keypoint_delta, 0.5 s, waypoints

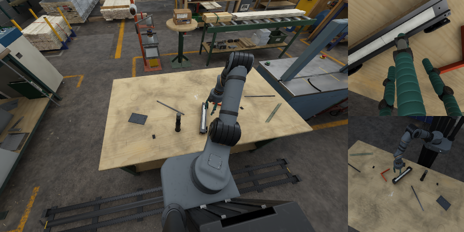R 304 768 585, -1 100 -1, -5 1 100, 69. Base. Camera 867, 0 83 56, 100 0 0

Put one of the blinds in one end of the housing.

R542500535474500508528499493
